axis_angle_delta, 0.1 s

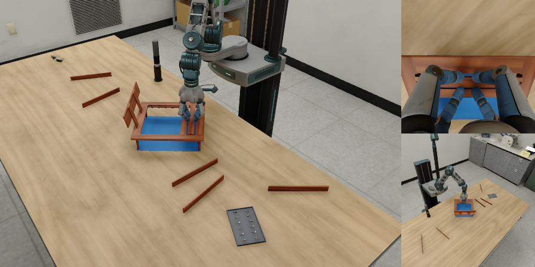R 496 219 850, 1 0 -100, 100 10 1, 27, tips 0 -24 154, 24 0 154, 0 22 154, -22 0 154. Base. Camera 1265 1261 1746, -49 -63 -61, -79 62 0

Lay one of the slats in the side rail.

position: 0.0 0.0 -0.1; rotation: -0.35 0.80 0.48 0.1; gripper: 3.8; thumb: 0.0 -0.7 0.2; index: 0.6 0.0 0.2; middle: 0.0 0.7 0.2; ring: -0.8 0.0 0.3
base: 0.0 0.0 0.0
